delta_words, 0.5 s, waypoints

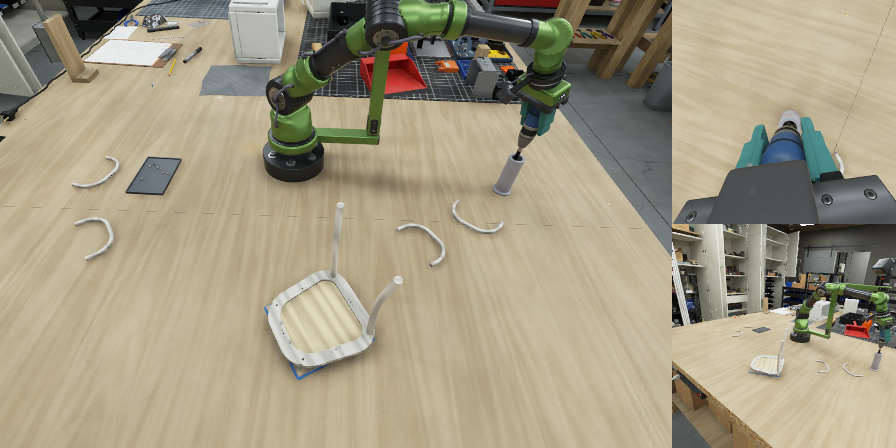R 480 452 750, 33 93 18, 48 0 -88, 38. Camera 656, 3 73 68, 100 -3 0

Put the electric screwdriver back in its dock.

R left 1 down 38 near 1 tipaway 0 close 9
